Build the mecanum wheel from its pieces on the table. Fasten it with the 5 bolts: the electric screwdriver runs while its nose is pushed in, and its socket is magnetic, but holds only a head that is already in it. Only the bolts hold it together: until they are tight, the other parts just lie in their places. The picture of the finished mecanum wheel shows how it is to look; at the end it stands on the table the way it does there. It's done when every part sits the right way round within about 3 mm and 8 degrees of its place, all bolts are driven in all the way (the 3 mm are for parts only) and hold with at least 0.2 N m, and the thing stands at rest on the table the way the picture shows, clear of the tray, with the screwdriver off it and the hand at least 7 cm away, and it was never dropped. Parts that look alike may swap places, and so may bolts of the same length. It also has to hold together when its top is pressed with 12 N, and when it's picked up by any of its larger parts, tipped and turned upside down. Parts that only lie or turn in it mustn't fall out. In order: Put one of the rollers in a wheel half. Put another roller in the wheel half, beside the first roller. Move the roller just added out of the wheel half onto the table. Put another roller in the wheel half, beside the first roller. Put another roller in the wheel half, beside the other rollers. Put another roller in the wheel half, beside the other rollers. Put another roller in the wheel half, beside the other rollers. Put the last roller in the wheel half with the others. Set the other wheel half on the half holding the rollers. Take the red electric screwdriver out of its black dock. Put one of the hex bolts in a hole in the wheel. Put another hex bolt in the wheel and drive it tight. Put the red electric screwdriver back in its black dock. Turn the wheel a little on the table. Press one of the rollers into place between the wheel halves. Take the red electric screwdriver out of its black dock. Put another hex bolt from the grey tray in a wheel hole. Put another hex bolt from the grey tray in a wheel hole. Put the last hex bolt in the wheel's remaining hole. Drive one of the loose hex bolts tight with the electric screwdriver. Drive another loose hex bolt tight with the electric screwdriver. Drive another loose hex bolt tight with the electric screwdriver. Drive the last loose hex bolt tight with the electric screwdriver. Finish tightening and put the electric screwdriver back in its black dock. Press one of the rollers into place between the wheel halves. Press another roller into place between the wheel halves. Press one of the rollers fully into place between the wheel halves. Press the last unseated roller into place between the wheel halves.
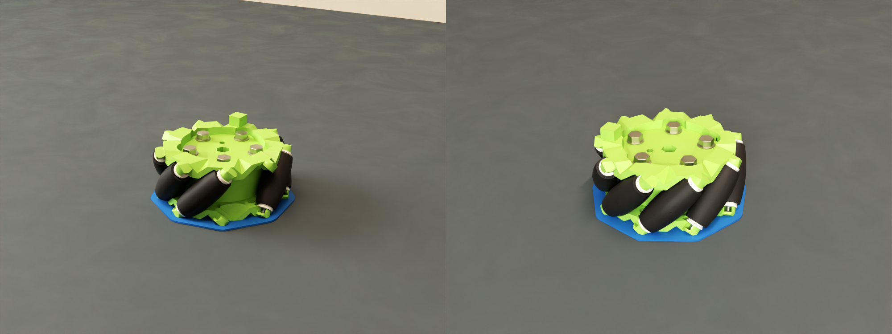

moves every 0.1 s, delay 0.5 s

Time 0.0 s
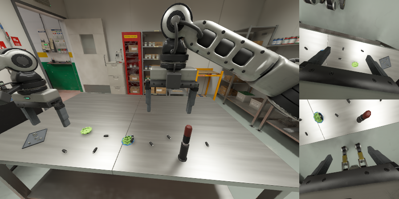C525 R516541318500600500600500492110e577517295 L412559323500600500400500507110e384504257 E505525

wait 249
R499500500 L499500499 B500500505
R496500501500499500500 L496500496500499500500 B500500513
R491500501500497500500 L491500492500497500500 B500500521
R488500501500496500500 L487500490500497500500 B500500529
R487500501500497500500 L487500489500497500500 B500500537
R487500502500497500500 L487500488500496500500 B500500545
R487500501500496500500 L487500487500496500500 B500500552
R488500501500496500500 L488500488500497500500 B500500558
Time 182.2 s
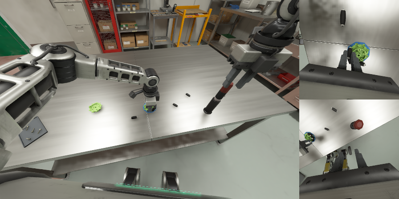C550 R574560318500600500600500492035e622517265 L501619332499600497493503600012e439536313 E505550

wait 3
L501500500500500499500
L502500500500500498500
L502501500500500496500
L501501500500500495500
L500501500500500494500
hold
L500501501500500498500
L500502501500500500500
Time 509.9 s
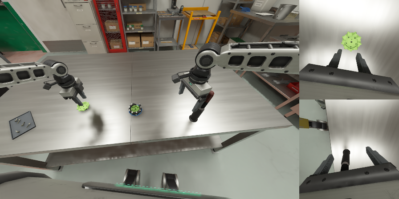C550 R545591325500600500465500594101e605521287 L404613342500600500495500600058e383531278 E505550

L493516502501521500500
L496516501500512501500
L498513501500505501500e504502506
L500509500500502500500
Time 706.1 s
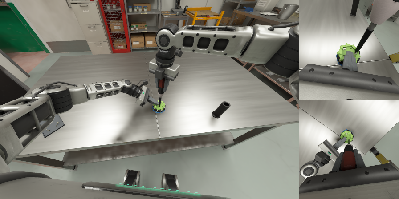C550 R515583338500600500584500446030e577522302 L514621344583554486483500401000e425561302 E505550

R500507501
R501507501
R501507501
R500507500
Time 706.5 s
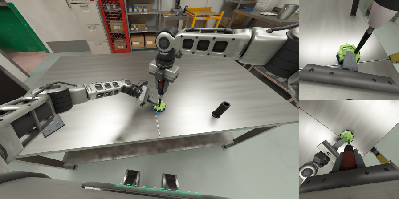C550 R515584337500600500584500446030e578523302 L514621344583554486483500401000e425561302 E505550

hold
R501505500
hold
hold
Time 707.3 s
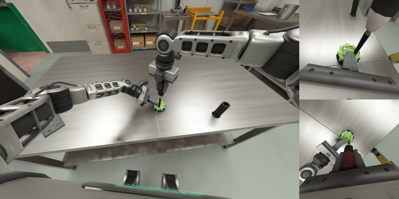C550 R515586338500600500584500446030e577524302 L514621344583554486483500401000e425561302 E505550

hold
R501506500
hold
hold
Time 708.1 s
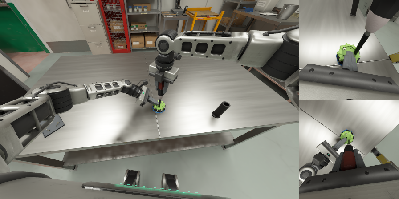C550 R515586338500600500584500446030e577524302 L514621344583554486483500401000e425561302 E505550

hold
R501505500
hold
R501505500
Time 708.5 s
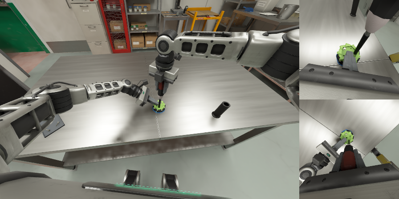C550 R515586338500600500584500446030e577524302 L514621344583554486483500401000e425561302 E505550

R501506500
hold
hold
hold
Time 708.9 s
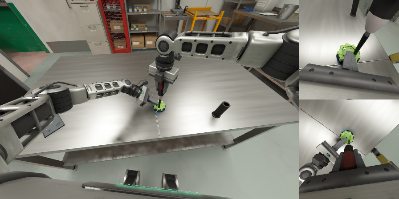C550 R515586338500600500584500446030e577524302 L514621344583554486483500401000e425561302 E505550

hold
R501505500
hold
R501505500
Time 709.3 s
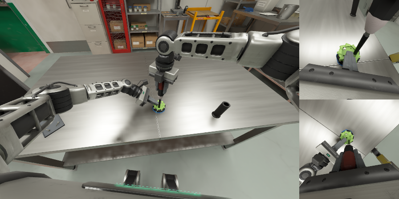C550 R515587338500600500584500446030e577525302 L514621344583554486483500401000e425561302 E505550

hold
R501506500
hold
hold
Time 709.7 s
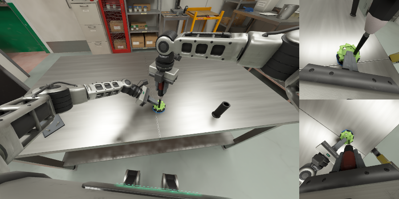C550 R515587338500600500584500446030e577525302 L514621344583554486483500401000e425561302 E505550

hold
hold
R501505500
hold
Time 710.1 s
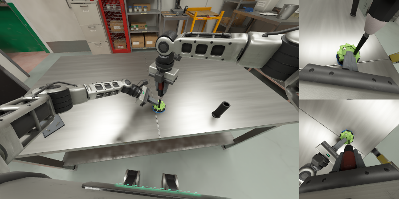C550 R515587338500600500584500446030e577525302 L514621344583554486483500401000e425561302 E505550

hold
hold
hold
hold
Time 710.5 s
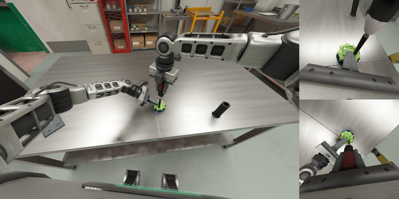C550 R515587338500600500584500446030e577525302 L514621344583554486483500401000e425561302 E505550

hold
hold
hold
hold
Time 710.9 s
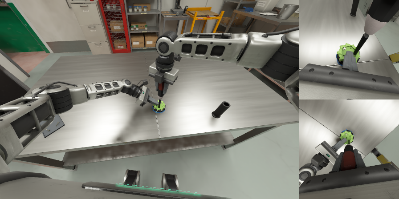C550 R515587338500600500584500446030e577525302 L514621344583554486483500401000e425561302 E505550

hold
hold
hold
hold
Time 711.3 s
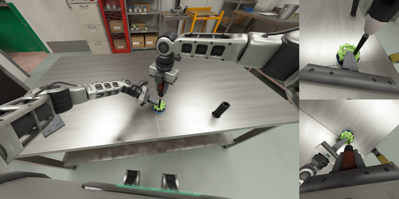C550 R515587338500600500584500446030e577525302 L514621344583554486483500401000e425561302 E505550

R501504500
R501502500
R501498500
R500495500
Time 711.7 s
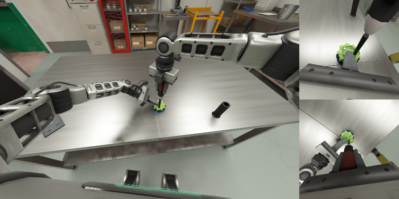C550 R515587338500600500584500446030e577525302 L514621344583554486483500401000e425561302 E505550

R500489500
R500481500
R500477501
R500477501e499486499
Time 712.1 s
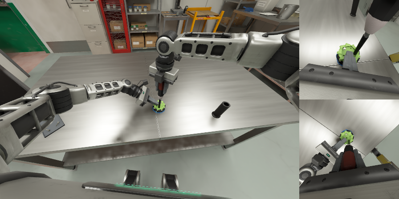C550 R515586338500600500584500446030e578525302 L514621344583554486483500401000e425561302 E505550

R500480500 L500502500
R500485500 L500501500
R500492500 L500498500
L501495499
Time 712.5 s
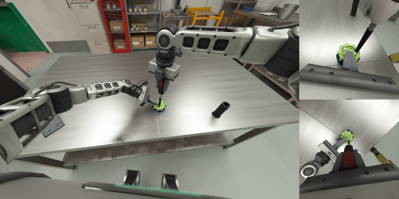C550 R515581338500600500584500446030e577523302 L514621344583554486483500401000e425561302 E505550

R500499500 L501489500
L500484499
L500484499
L500489499
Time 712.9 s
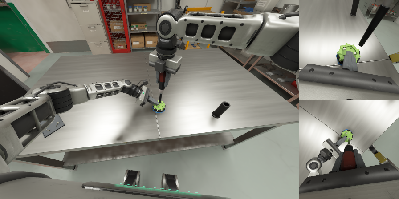C550 R515574338500600500584500446030e577518301 L514621344583554486483500401000e425561302 E505550

L500493500
hold
hold
R500499500
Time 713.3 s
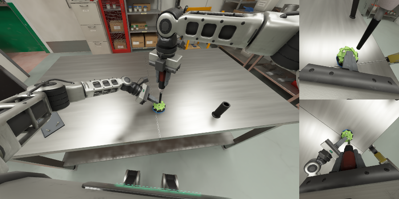C550 R515574338500600500584500446030e577518301 L514615343582555486483500401000e422558303 E505550

hold
hold
hold
hold
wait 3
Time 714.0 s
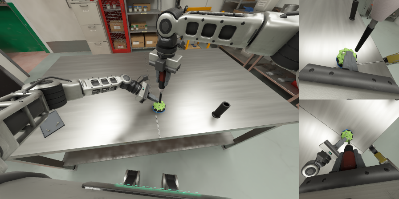C550 R515574338500600500584500446030e577518301 L514613343583555486483500401000e421557303 E505550

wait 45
R500497500
R501493500
R504490500
R511488499
R521488497 L500499500
R532492496 L500497500500501501500
R540496495e532497486 L500495498501505502514
R543498494 L499495495502512505509
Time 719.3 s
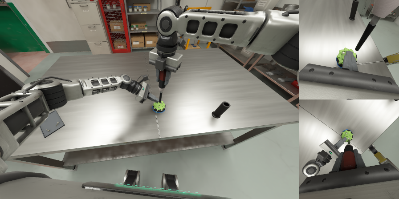C550 R515572338500600500584500446030e577518301 L514613343583555486483500401000e422557303 E505550

R544498493 L497496493503519508505
R545500494 L496499490505525511500
R545502494 L495502489507530513519
R545502494 L494504490509533514500
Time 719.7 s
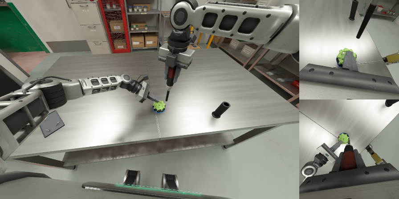C550 R526569337500600500584500446030e585516298 L514613343582555485482500402000e422557303 E505550

R546501493e527501475 L494504491511534513512
R546501494 L494504491512534511500e534484507
R545501494 L493504492513533510512
R545501494 L493503494515533508500
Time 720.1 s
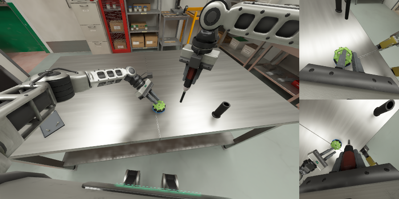C550 R545569334500600500584500446030e600517290 L513612340566567465453501412031e429552307 E505550

R543502494 L494504495516534506513
R539501496 L496504496516534504500
R532500497 L496503497516533502512e504485502
R522500498 L497503497516533500500
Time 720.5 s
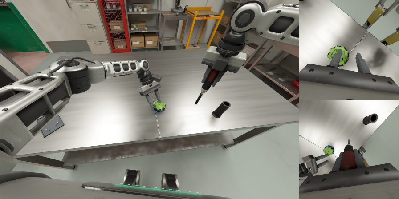C550 R565569332500600500584500446030e612518279 L510613336531583453416501446055e444546311 E505550

R512500498 L498503497516533497512
R505500499 L499504497515532496500
L500505497514530495506e489490501
L501507497511524495500
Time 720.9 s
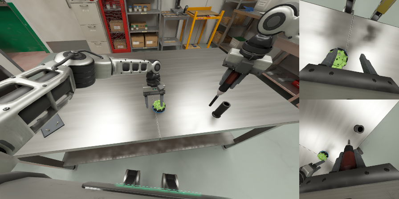C550 R582570330500600500584500446030e620520269 L508615334503594466400501493080e450540312 E505550

L500508498507517496500
L500508499504510497500
L501506499
L500503499500501500500
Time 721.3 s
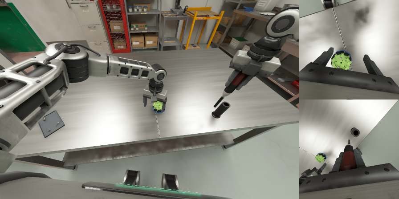C550 R587571329500600500584500446030e622521266 L507617333496599490409501541099e448536313 E505550

L500501500500500500504
hold
L500500500500500500497
hold
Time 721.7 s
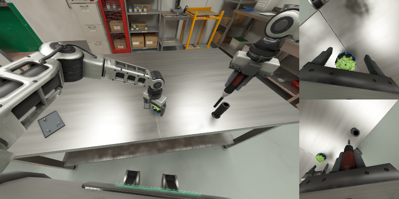C550 R587572329500600500584500446030e622521266 L507621332500600500421500561099e444536313 E505550

hold
hold
hold
hold
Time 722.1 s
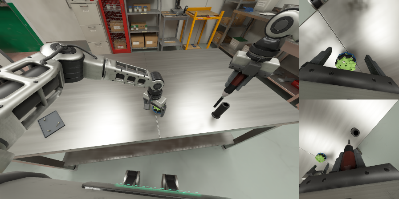C550 R587572329500600500584500446030e622521266 L507621332500600500421500561103e444536313 E505550

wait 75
R501498500
R505496502
R512493505
R520488509
R526483511
R529481512
R527484511
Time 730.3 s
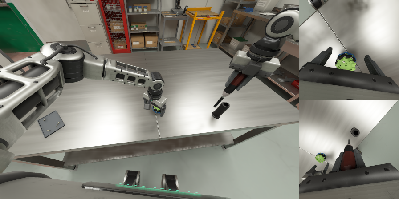C550 R588572329500600500584500446030e622521266 L507621332500600500421500561100e444536313 E505550

R520488508
R511492505
R505496502
hold
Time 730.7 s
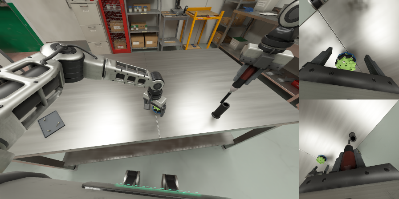C550 R597566333499600500584500446030e622520266 L507621332500600500421500561100e444536313 E505550

hold
hold
hold
hold
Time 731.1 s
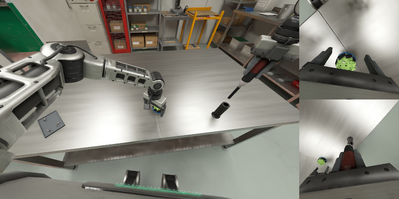C550 R604562336500600500584500446030e621519267 L507621332500600500421500561100e444536313 E505550

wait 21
R499499499
R497500495
R495502491
R494507489
R494512489
R495519491
R496524494
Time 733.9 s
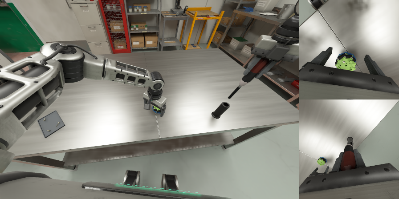C550 R604562336500600500584500446030e621519267 L507621332500600500421500561100e444536313 E505550

R497528496
R499529499
R499529500e500506500
R500529500
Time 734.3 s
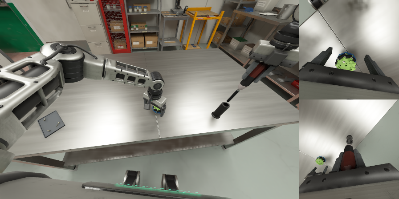C550 R602565332500600500584500446030e623521264 L507621332500600500421500561100e444536313 E505550

R500526500
R500523499
R499517499
R499511500
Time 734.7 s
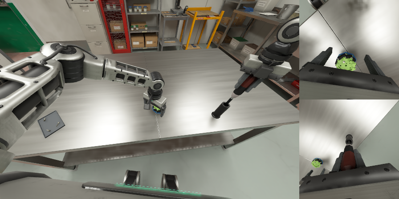C550 R601577330500600500584500446030e624525262 L507621332500600500421500561100e444536313 E505550

R500506500
R501503500
hold
hold
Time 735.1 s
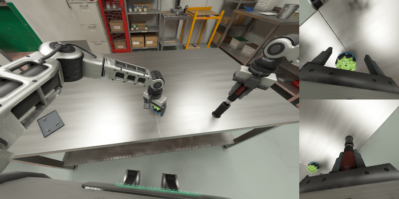C550 R601588330500600500584500446030e624527262 L507620332500600500421500561100e444535313 E505550

hold
hold
hold
hold
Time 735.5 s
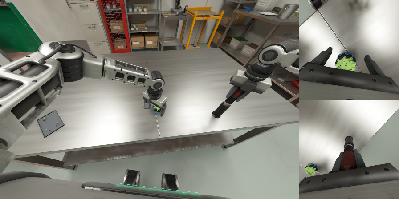C550 R601592330500600500584500446030e624528263 L507620332500600500421500561100e444535313 E505550

hold
R500500500500500500520
hold
hold
R500501500
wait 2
R500500500
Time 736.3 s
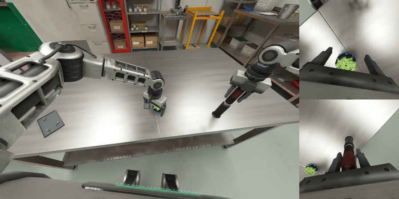C550 R601592330500600500584500446050e624528263 L507620332500600500421500561100e444535313 E505550

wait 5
R500499500
R500495501
R500489501
R500481500
R500473500
R500466500e500487499
R500464499
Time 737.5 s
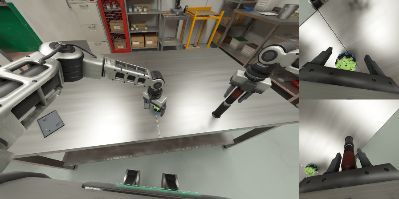C550 R601592330500600500584500446050e624528263 L507620332500600500421500561100e444535313 E505550

R500467499
R499473499
R500480500
R500487501
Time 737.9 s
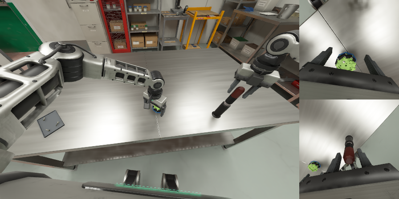C550 R601582330500600500584500446050e624526262 L507620332500600500421500561100e444535313 E505550

hold
R500499500
hold
hold
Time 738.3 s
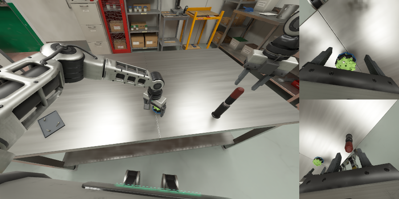C550 R601570330500600500584500446050e624522262 L507621332500600500421500561100e445536313 E505550

hold
hold
hold
hold
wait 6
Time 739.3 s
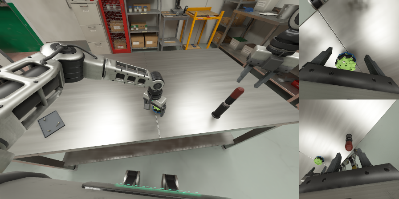C550 R601568330500600500584500446050e624521263 L507621332500600500421500561100e445536313 E505550

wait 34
R499499500500501500519 L500498500
R496498501500502500500 L498494500
R490498502500503500525 L494489502500500500495
R481499503500506500500 L487485504
R472502504500509500503 L479482505500500500487
R465508506500511500500e490497516 L468482509e471484497
R461514507500513500500 L460484511500500500490
R460520508500514500500 L456485512
R459525508500513500500 L455485511499500500490
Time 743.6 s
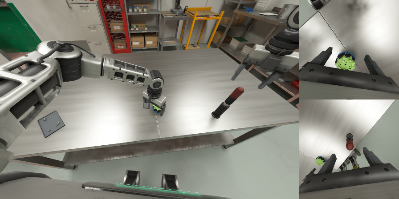C550 R598567331500600500582500443089e623521265 L505618332500600500421500561095e441533313 E505550

R460527507500513500500 L454487511e465490488
R461526506500514500500 L454487510500500500489
R461525505501514500500 L455486510
R461526506501514500500 L456486510500500501490
